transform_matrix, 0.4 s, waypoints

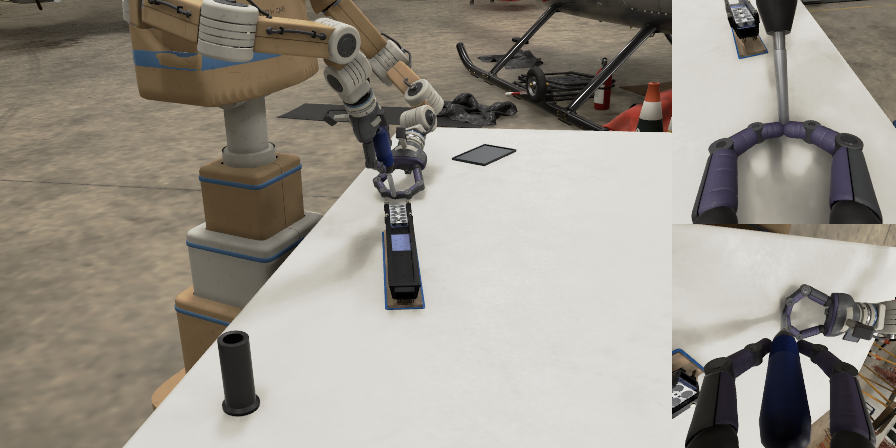R 395 -49 111, 0 52 -85, -15 84 52, 26, tips 0 -21 145, 0 21 146. L 386 8 6, 16 -85 -50, -98 -18 0, 0, tips 0 7 129, 0 -6 130. Base. Camera 1108 -1338 558, -51 78 -37, 85 53 -6
right matrix: -0.988 -0.153 0.002 0.395 -0.130 0.842 0.524 -0.049 -0.082 0.518 -0.852 0.111; gripper: 0.026; thumb: 0.000 -0.021 0.145; index: 0.000 0.021 0.146
left matrix: 0.091 -0.983 0.159 0.386 -0.495 -0.183 -0.849 0.008 0.864 -0.001 -0.503 0.006; gripper: 0.000; thumb: 0.000 0.007 0.129; index: 0.000 -0.006 0.130
base: 0.000 0.000 0.000

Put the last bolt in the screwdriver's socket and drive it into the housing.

right matrix: -0.988 -0.154 -0.003 0.393 -0.133 0.842 0.522 -0.048 -0.078 0.517 -0.853 0.109; gripper: 0.011; thumb: 0.000 -0.005 0.139; index: 0.000 -0.003 0.136
left matrix: 0.090 -0.983 0.160 0.386 -0.493 -0.183 -0.850 0.007 0.865 -0.002 -0.502 0.007; thumb: 0.000 0.005 0.129; index: 0.000 0.002 0.124
